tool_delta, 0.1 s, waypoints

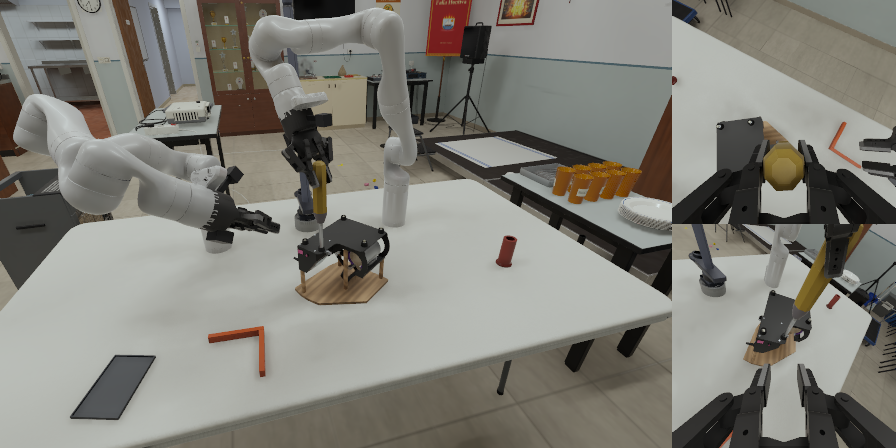R -156 356 631, 59 59 55, 80 -32 -51, 30. L -42 280 732, 35 87 -36, -71 -1 -70, 32. Camera 1410, -1 49 87, 100 1 0

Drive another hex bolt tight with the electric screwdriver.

R500500500 L503500494500500500490
